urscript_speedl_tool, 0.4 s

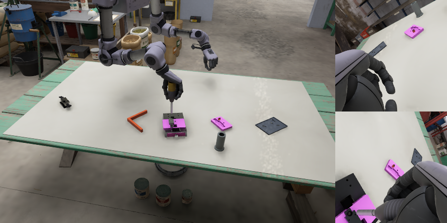R 30 634 1024, -2 95 -30, 92 14 36, 25, tips 15 24 124, 22 65 125, 5 64 126, -12 59 122, -31 59 109. L 284 707 1480, 7 98 -16, -41 18 89, 1, tips 15 -35 108, 22 -58 109, 5 -44 74, -11 -40 66, -27 -37 59. Base. Camera 827, 1 58 82, 100 -1 0

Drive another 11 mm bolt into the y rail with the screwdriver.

speedl(in_tool([0.000, 0.000, 0.000, 0.00, 0.00, 0.00]), a=5) # right
rq_move(228) # right
set_thumb([0.000, 0.000, 0.000]) # right
set_index([0.000, 0.000, 0.000]) # right
set_middle([0.000, 0.000, 0.000]) # right
set_ring([0.000, 0.000, 0.000]) # right
set_little([0.000, 0.000, 0.000]) # right
speedl(in_tool([0.000, 0.000, 0.000, 0.00, 0.00, 0.00]), a=5) # left
rq_move(252) # left
set_thumb([0.000, 0.000, 0.000]) # left
set_index([0.000, 0.000, 0.000]) # left
set_middle([0.000, 0.000, 0.000]) # left
set_ring([0.000, 0.000, 0.000]) # left
set_little([0.000, 0.000, 0.000]) # left
set_base([0.000, 0.000, 0.000])
